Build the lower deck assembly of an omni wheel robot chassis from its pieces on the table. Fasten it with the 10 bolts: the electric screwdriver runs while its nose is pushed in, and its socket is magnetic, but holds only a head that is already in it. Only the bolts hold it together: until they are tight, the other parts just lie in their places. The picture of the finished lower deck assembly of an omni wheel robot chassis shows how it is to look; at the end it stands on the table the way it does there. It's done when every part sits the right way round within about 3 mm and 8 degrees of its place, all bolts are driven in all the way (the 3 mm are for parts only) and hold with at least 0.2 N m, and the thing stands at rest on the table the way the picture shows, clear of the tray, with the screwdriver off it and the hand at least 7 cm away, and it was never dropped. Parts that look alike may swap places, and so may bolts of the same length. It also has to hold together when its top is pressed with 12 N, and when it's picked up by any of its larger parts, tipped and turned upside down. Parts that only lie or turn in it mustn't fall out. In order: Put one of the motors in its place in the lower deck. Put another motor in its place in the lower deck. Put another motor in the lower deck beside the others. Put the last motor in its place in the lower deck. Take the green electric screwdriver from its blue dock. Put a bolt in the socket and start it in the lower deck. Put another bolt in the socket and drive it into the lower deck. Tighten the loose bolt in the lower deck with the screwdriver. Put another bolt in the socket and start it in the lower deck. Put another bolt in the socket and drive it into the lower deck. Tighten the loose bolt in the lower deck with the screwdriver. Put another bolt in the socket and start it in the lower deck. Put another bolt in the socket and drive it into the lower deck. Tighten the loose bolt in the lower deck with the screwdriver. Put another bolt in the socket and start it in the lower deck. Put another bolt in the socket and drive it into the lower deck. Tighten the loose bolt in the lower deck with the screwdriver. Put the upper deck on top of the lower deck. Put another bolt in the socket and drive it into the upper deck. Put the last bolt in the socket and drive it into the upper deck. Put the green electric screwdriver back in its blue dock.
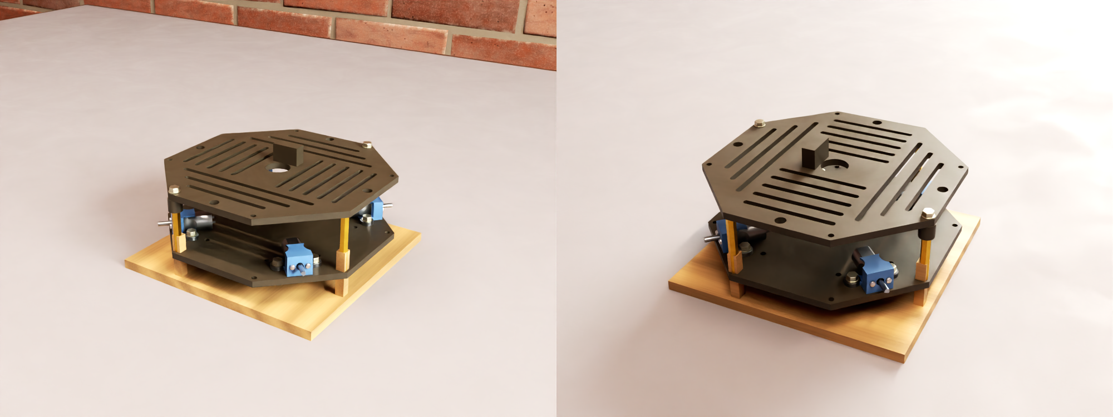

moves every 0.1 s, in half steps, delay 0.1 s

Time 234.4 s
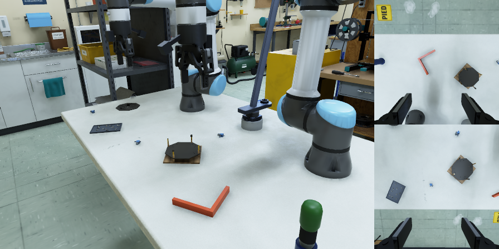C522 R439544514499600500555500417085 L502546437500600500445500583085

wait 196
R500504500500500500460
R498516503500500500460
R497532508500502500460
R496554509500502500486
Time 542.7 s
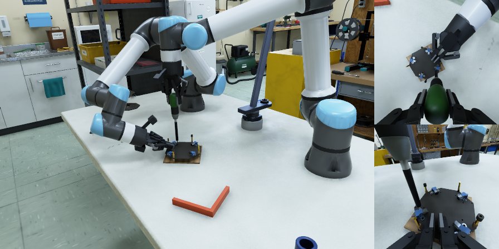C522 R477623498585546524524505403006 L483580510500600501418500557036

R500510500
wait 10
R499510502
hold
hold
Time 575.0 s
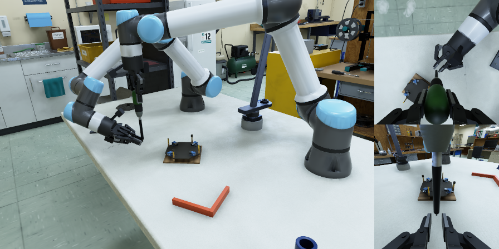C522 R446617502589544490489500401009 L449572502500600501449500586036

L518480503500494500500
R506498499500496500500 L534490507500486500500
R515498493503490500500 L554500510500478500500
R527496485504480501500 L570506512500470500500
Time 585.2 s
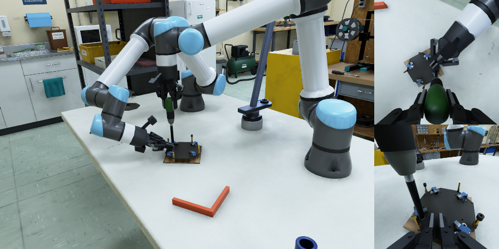C522 R477623498586545523524504403007 L479583507500600500418500557036

hold
hold
hold
hold
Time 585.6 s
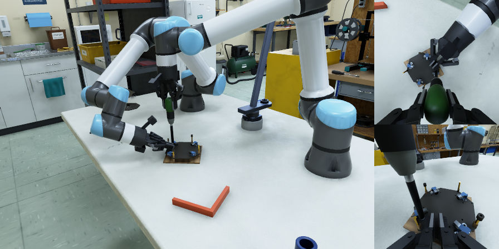C522 R477623498586545523524504403007 L479584507500600500418500557036

hold
L500504500
L500500500
L500498500
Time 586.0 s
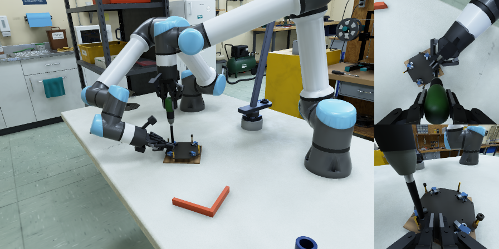C522 R477623498586545523524504403007 L479583507500600500418500557036

hold
hold
hold
hold
hold
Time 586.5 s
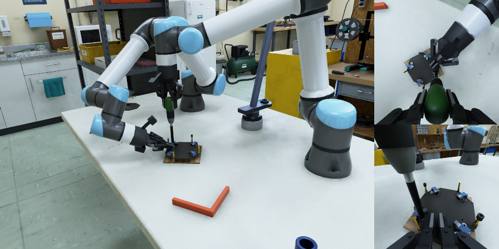C522 R477623498586545523524504403007 L479583507500600500418500557036

hold
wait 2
L500502497501500498500
L496502495504500498500
L495504494505500496500
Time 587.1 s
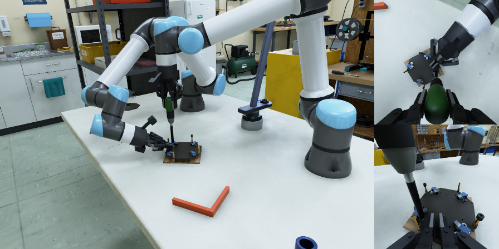C522 R477623498586545523524504403007 L479583506500600501418499557036

L496504495505500496500
L497504493504500498500
L497504493504500498500
hold
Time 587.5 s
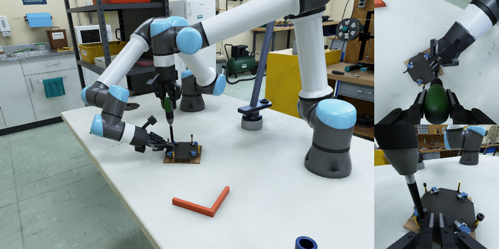C522 R477623498586545523524504403007 L478583505503600505418499557036

L498504499501500498500
hold
hold
L502502501
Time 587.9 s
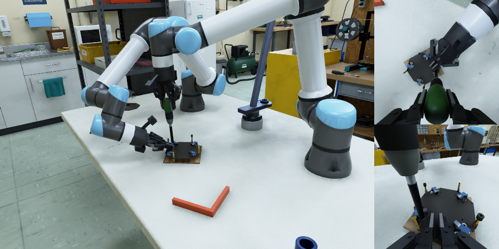C522 R477623498586545523524504403007 L478583504503600506418499557036

hold
hold
L500508500
L500510500
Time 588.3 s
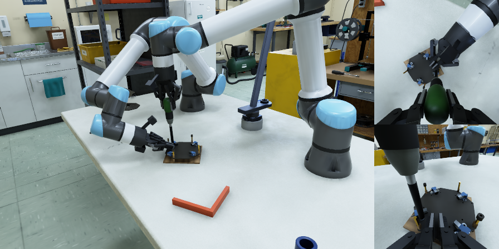C522 R477623498586545523524504403007 L478583505503600505418499557036

hold
L500508500
hold
hold
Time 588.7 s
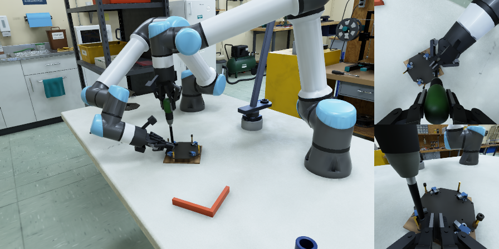C522 R477623498586545523524504403007 L478584504503600506418499557036

hold
hold
hold
hold
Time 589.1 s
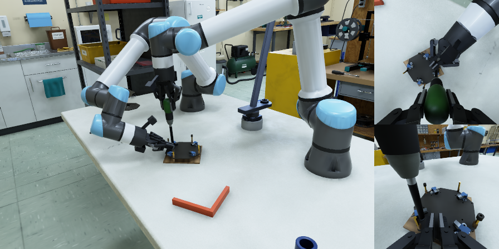C522 R477623498586545523524504403007 L478584504503600506418499557036

L500508500
hold
hold
hold
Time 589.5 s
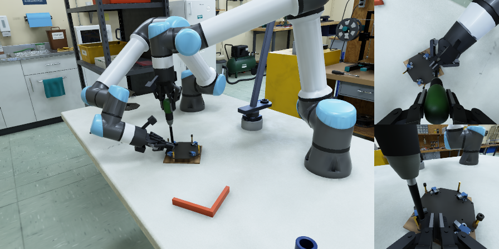C522 R477623498586545523524504403007 L478584504503600506418500557036

hold
L502508501
hold
hold
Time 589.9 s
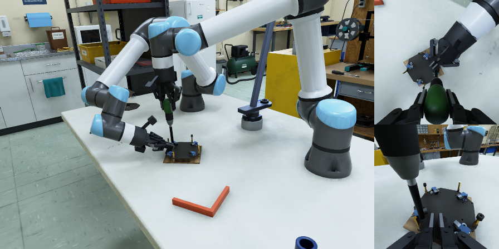C522 R477623498586545523524504403007 L478584505503600505418499557036

hold
hold
hold
hold
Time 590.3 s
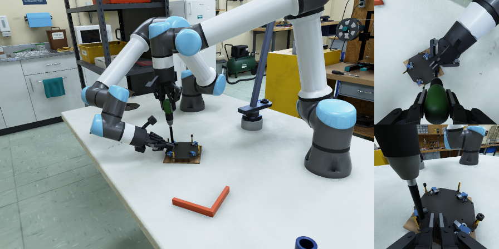C522 R477623498586545523524504403007 L478584505503600506418499557036

L502508501
hold
hold
L500508500
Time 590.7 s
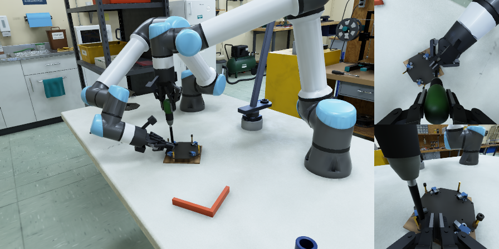C522 R477623498586545523524504403007 L478584505503600505418499557036

hold
hold
hold
L500508500
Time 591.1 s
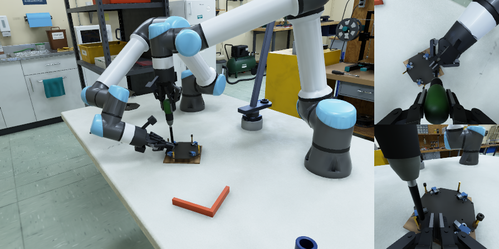C522 R477623498586545523524504403007 L478584505503600506418499557036

hold
hold
L502508501
hold
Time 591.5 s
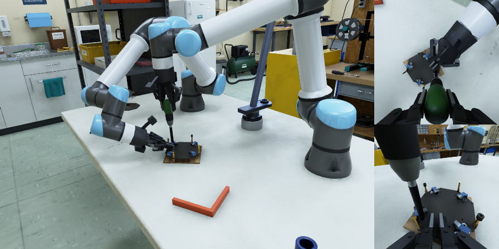C522 R477623498586545523524504403007 L478585505503600506417500556036

L500508500
hold
hold
hold
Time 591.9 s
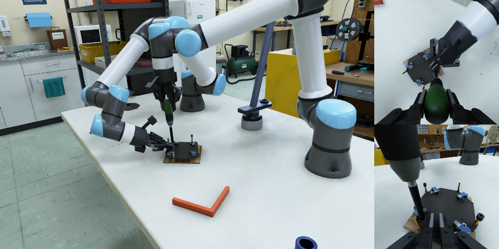C522 R477623498586545523524504403007 L478585505503600506418500557036

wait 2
L502504501
L502498501
L502492501
L500492500
L500490500
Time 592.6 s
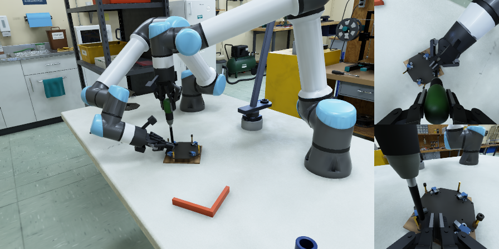C522 R477623498586545523524504403007 L478584505503600505418499557036

L500490500
hold
hold
hold
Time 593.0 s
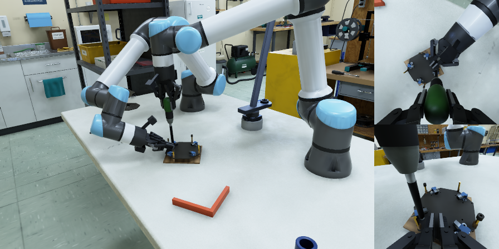C522 R477623498586545523524504403007 L478583505503600505418499557036

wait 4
L500494500
L500486500
L507486505499500502500
L512492511498500503500
L523496519494500508500
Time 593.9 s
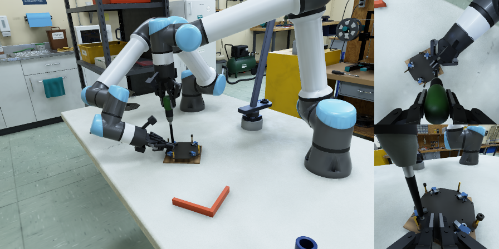C522 R477623498586545523524504403007 L479581505502600505418499557036

L532498524490500510500
L530498523492500509500
L523498519495500507500
L513500509498500503500
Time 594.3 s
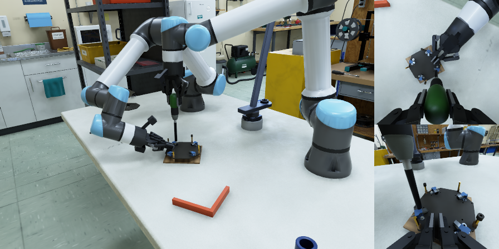C522 R477623498586545523524504403007 L485580511495600499418497557036

L505498503499500502500
hold
L500498500
hold
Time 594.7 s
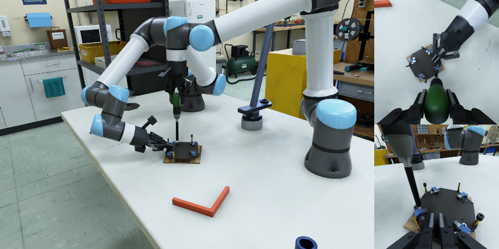C522 R477623498586545523524504403007 L486580511494600498418496557036

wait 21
L500500500
hold
L500502500
L500504500
L500506500
L500504500
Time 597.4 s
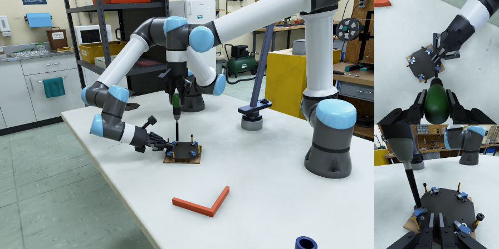C522 R477623498586545523524504403007 L486582511495600498418496557036

L500504500
L498502499
L498502499
L498504499
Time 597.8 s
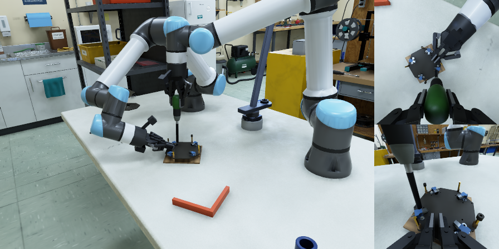C522 R477623498586545523524504403007 L486582511495600499418496557036

L500506500
L500510500
hold
hold
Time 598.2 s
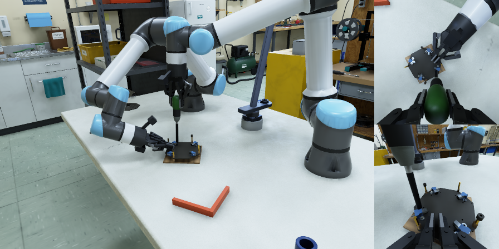C522 R477623498586545523524504403007 L486583511494600498418496557036

L500508500
L500510500
L500510500
hold
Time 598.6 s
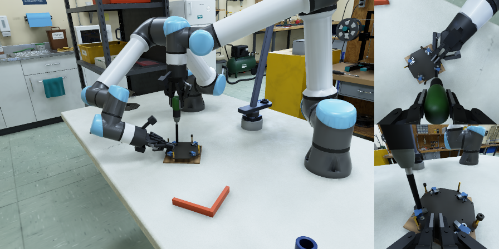C522 R477623498586545523524504403007 L486584511494600498418496557036

hold
hold
hold
L502508501
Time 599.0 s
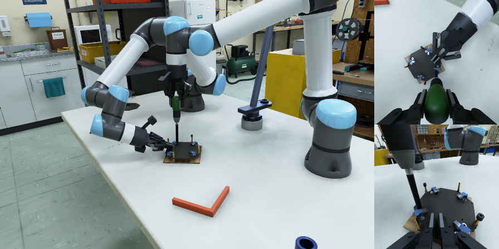C522 R477623498586545523524504403007 L485584511495600498418496557036

hold
hold
L500508500500500500500
hold
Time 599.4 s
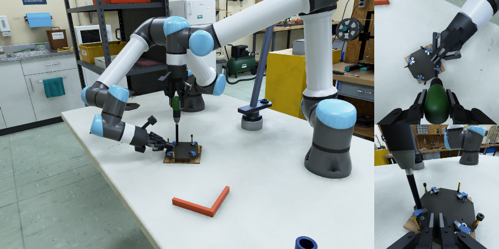C522 R477623498586545523524504403007 L486584511494600498418496557036

L501508498
hold
hold
L500508500
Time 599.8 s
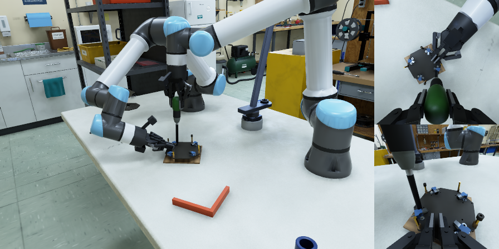C522 R477623498586545523524504403007 L486584511494600498418496557036

hold
hold
hold
L501510498
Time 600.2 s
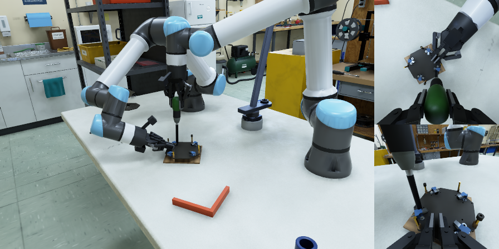C522 R477623498586545523524504403007 L486584511494600498418496557036

hold
hold
hold
L500508500
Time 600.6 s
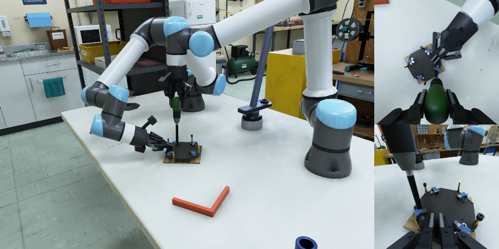C522 R477623498586545523524504403007 L486585511494600498418496557036

hold
hold
hold
L500510500
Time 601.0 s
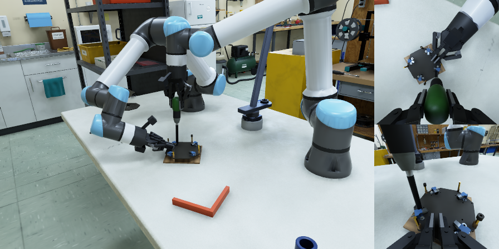C522 R477623498586545523524504403007 L486585511494600498418496557036

hold
hold
hold
hold
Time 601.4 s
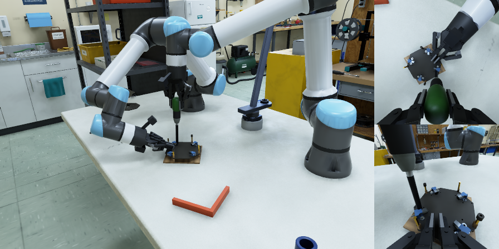C522 R477623498586545523524504403007 L485585511495600498417496556036

hold
hold
hold
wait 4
L500504500
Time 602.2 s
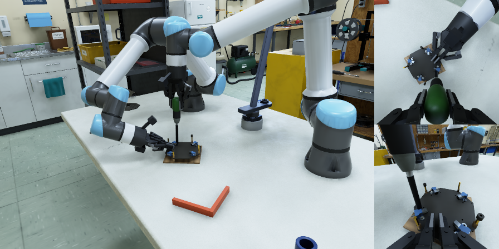C522 R477623498586545523524504403007 L485585511494600498418496557036

L500496500
L502492501
L502492501
L500490500
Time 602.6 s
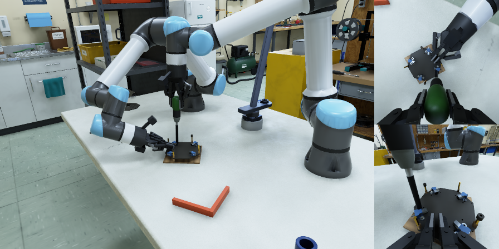C522 R477623498586545523524504403007 L486583511494600498418496557036

hold
hold
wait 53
R499504502 L500490500
R499490502 L501476498
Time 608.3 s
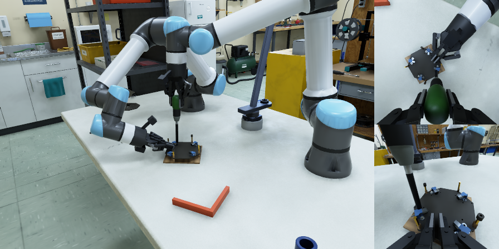C522 R477623498586545523524504403007 L486583511494600498418496557036

R491474499 L501456498
R473460493 L500436500
R455460495500504503500 L494428498500496500500
R444468503501512506500 L490438498500490500500
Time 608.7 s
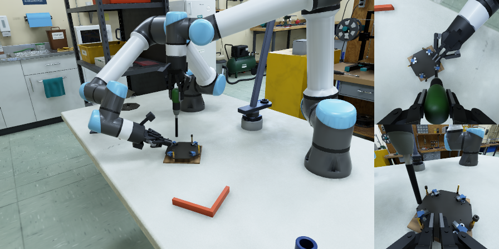C522 R473617498585547523523505403007 L485572511494600498418496556036

R443482519499524512500 L477460494501478498500
R448494537499540519500 L458482490502462497500
R450500551502550526500 L446494487502448497500
R451504556502552528500 L440498485501442498500
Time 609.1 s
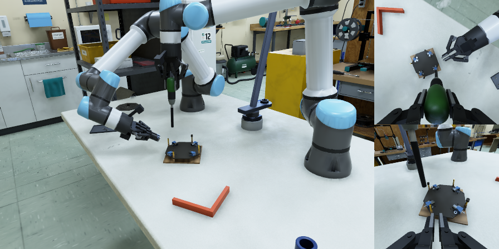C522 R461613503583556503500506400007 L479564509496600498407497536036

R450504558504554529500 L437496485501440498500
R450504558508554530500 L435496484502440497500
R450502558511554530500 L435494484503440500500
R450502558513554526500 L437496485503442500500
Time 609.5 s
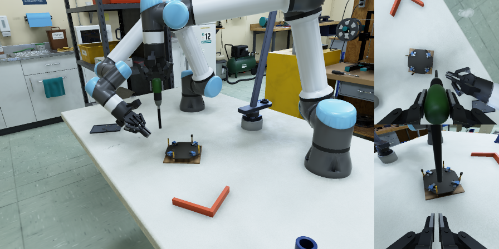C522 R450614516565572476459507409007 L465564506499600498400499490036

R449502559516554526500 L443498487503448500500
R446504560517554524500 L450504487502456501500
R446504560521554522500 L461510490502470501500
R448506561523552519500 L470520494
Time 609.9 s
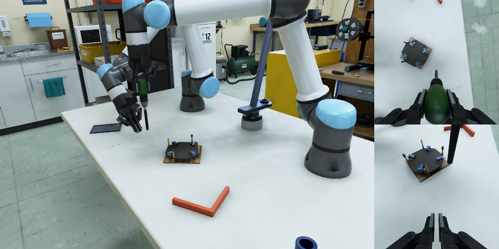C522 R438615529538585464425506434007 L453564503500600499411500455036

R447504563525554517500 L482518497
R448502561526554515500 L494508498
R447500563529554515500
R447502563529552511500
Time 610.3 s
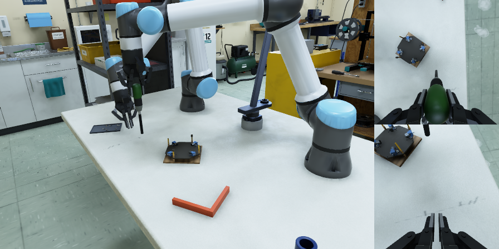C522 R425615545512595471403505476007 L449567502500600500412500453036

R447502563530552506500 L500498500500498500500
R448502564531554504500
R448502564530554502500
R449502562531552497500
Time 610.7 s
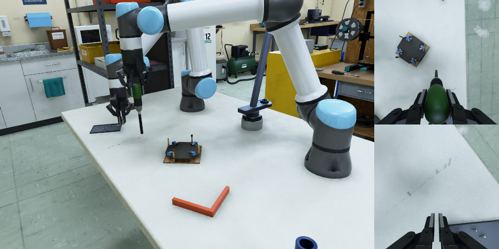C522 R415615557501599487401503512007 L449567502500600500412500452036

R449502562531552495500
R451504563530552492500
R452502562530552489500
R453502560526550487500
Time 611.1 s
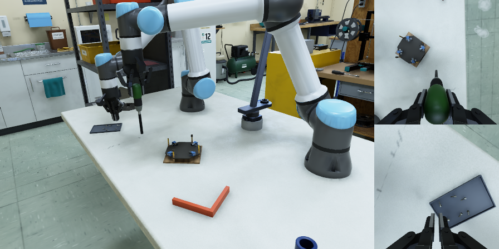C522 R403616573508599510417501555007 L449567502500600500412500452036

R460506550521540488500
R470514535514530490500
R482520522509518494500
R493528510
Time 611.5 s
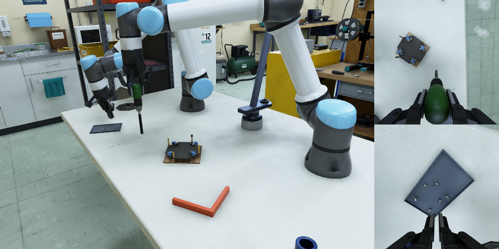C522 R396619581518597517432500573007 L449567502500600500412500452036

R499524502503500500500
R501512498
hold
R500500500
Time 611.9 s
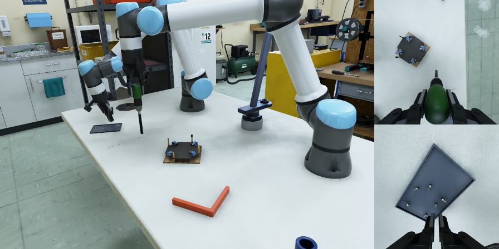C522 R396622581518597518432499574007 L449567502500600500412500452036

hold
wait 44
R500504500500502500500
R500508500500504500500
R502510501500504500500
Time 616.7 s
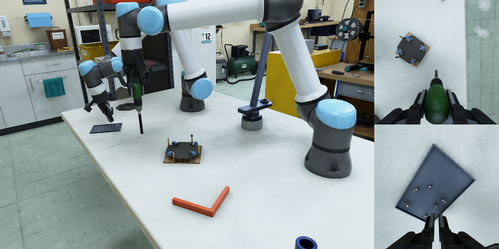C522 R396623581518597518433499574007 L449567502500600500412500452036

R503510500
R501510498500502500500
R500510500500504500500
R500510500500504500500
